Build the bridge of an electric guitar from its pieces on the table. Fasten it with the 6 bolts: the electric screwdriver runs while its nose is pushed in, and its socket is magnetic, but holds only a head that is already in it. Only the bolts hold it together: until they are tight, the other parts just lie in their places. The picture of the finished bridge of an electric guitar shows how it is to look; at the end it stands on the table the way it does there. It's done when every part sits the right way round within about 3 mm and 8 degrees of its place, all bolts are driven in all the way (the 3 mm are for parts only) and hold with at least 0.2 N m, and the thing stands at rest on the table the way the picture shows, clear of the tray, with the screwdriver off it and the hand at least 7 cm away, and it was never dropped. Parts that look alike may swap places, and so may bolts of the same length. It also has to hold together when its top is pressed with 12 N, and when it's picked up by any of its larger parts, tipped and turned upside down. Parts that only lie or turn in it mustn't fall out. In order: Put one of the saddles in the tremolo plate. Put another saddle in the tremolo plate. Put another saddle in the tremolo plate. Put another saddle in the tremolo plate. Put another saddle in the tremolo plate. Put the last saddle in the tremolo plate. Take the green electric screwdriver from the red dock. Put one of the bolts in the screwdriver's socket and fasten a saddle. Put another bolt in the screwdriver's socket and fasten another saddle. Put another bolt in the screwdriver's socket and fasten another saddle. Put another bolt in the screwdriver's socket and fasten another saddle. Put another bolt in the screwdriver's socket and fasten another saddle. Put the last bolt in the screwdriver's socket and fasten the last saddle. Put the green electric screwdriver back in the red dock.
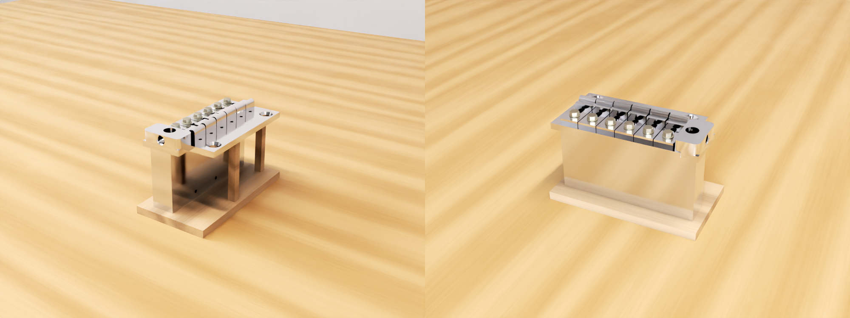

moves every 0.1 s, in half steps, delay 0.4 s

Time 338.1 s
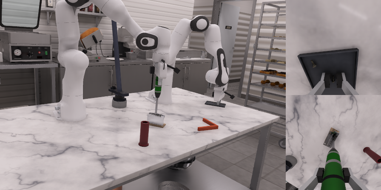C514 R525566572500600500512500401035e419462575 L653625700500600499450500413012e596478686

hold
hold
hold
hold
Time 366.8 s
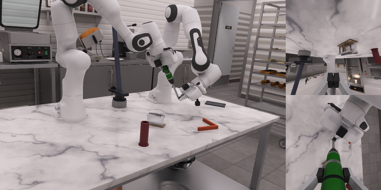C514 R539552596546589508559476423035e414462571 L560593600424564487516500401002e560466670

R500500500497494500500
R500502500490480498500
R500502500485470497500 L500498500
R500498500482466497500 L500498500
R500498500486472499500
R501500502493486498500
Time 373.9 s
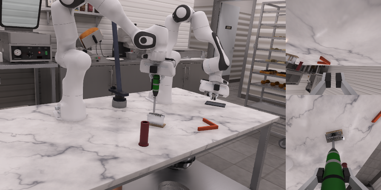C514 R522564573500600500584500446035e414462567 L626602649487580441598518503009e569464686

L545514559510464499500
L545516559509464498500
L545514559509462498500
L545514559510462499500
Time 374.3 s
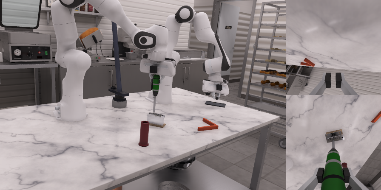C514 R522564573500600500584500446035e414462567 L636605663504584445594516531009e572465687

L546512558512464498500
L544512555510464497500
L542512553509462498500
L542512553510462499500
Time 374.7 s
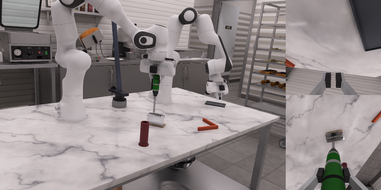C514 R522564573500600500584500446035e414462567 L645608676518587454581513557009e577468685

L541514552510464499500e532524476
L538514549509468498500
L533516543507472499500
L527514535506476498500
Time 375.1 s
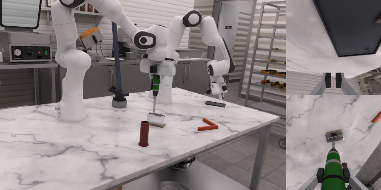C514 R522564573500600500584500446035e414462567 L655611688530590467563508578009e584471682

L522514526506482498500
L514514517504490499500
L506516508
L503510503500498500500
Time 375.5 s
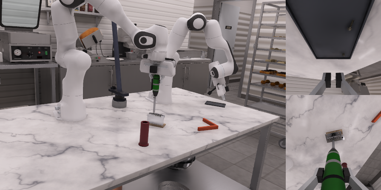C514 R522564573500600500584500446035e414462567 L663614698536591481542503591009e591476678

L500504500
hold
hold
hold
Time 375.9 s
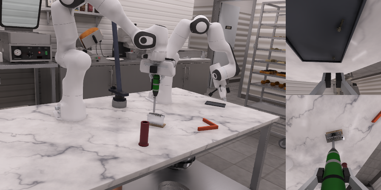C514 R522564573500600500584500446035e414462567 L666617702538591487533500594009e595480676

hold
hold
hold
hold
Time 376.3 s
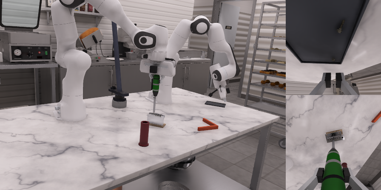C514 R522564573500600500584500446035e414462567 L666618702538591487533500595009e596481676

hold
hold
hold
hold
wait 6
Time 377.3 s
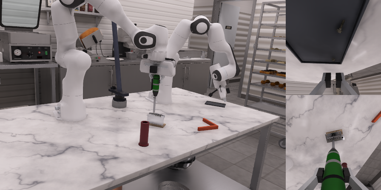C514 R522564573500600500584500446035e414462567 L666618702538591487533500595009e596481676

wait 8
L500510500
R500500500 L500518500
R498504501 L500522500
R500504503 L502516499
R500502503 L500512500
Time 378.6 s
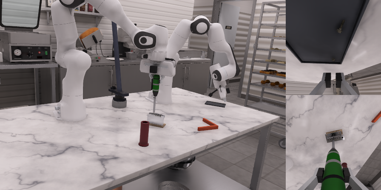C514 R522564573500600500584500446035e414462567 L666618702538591487533500595009e596481676

R500502500 L500506500
R500502500
L498502501
R500500500 L500502500
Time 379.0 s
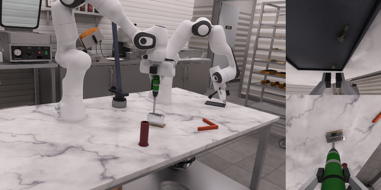C514 R522565574500600500584500446035e415462568 L666622702538591487533500595009e598484674

L500504500
L500502500
L498502501
R498498501
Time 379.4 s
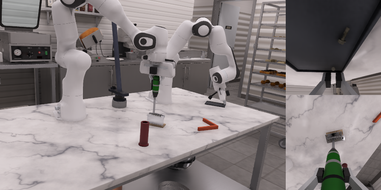C514 R522566574500600500584500446035e415462568 L666623702538591487533500595009e599484674

L498502501
R500500500 L500502500
hold
L502502499
hold
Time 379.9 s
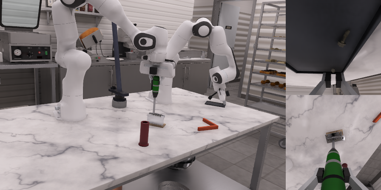C514 R522566574500600500584500446035e415462568 L666623703538591487533500595009e599485674

L500502500
hold
hold
hold
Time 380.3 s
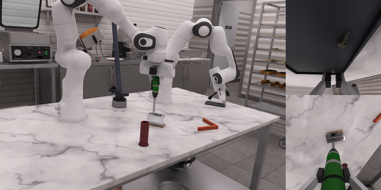C514 R522566574500600500584500446035e415462568 L666624703538591487533500595009e600485673

hold
hold
hold
hold
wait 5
